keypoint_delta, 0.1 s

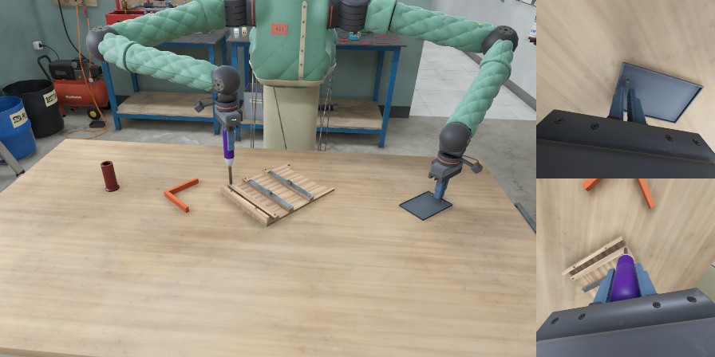R -125 582 1149, -1 100 0, -41 0 91, 33. L 565 733 1089, 1 100 1, -80 1 -60, 8. Base. Camera 760, 0 53 85, 100 0 0

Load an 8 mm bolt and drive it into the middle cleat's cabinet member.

R500505501484500530512500470 L500500498499501499506500504 B500500500
